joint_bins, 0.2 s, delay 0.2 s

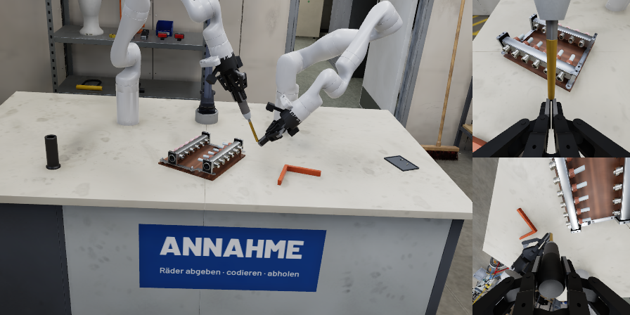R joints 43 24 3 91 -26 51 -75, 404 102 1019, 0 42 -91, -75 -60 -28, 31. L joints -53 57 -58 123 5 26 93, 404 208 852, 0 -69 -72, -100 0 0, 2. Camera 2093 -18 1566, -90 7 -42, 4 100 7

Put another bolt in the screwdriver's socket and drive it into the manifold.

128 128 128 128 128 128 128 2 128 128 128 128 128 128 128 42
